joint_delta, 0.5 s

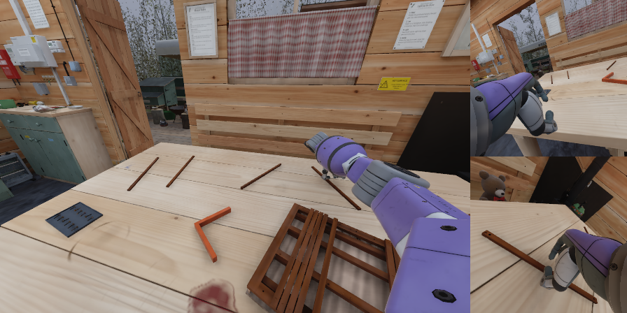R joints 90 68 -43 41 31 -89 90, 392 -761 21, -4 -6 -100, -52 -85 7, 8, tips 17 30 105, 18 62 106, 6 43 72, -10 40 64. L joints 23 61 25 120 102 -54 -11, 470 271 126, 20 -52 -83, -82 38 -43, 12, tips 17 -28 106, 17 -67 108, 6 -43 74, -10 -41 66. Torso joints 275. Base. Head -38 26. Camera 197 -56 428, 71 -55 -44, -62 -79 0

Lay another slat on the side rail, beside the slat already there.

R491500501503504506502504t500498502i499504501m500500503r500500501 Lt500499500i500500500m500500500r500500500 B500500500
